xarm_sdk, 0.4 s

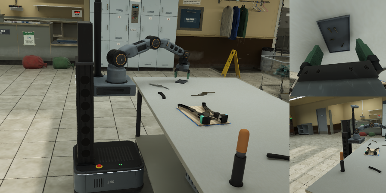R 640 219 46, 0 -1 -100, 79 -62 1, 94. Base. Camera -239 -1968 567, 24 93 -29, 97 -24 5
arm.set_servo_cartesian([639.7, 218.7, 46.1, 179.7, 0.4, 51.8])
arm.set_gripper_position(850)
base.move(0.0, 0.0, 0.0)

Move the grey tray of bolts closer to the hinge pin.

arm.set_servo_cartesian([645.1, 223.5, 43.3, 179.8, -0.2, 50.7])
